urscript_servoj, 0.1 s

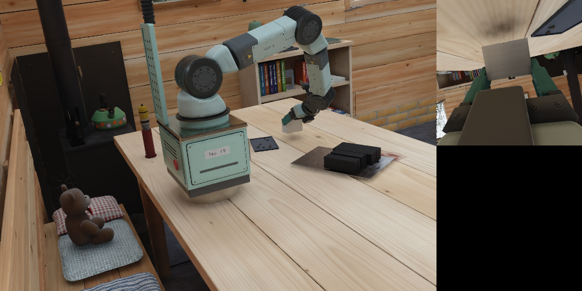R joints 1 70 20 91 64 43 36, 474 268 78, -9 83 -55, -100 -7 6, 72. Camera -417 -1296 622, 32 89 -33, 92 -37 -11
servoj([0.0246, 1.2137, 0.3539, 1.5854, 1.1247, 0.7426, 0.6333])
rq_move(59)

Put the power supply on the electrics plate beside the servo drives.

servoj([-0.0959, 1.0876, 0.1699, 1.6046, 0.9035, 0.8103, 0.8393])
rq_move(86)
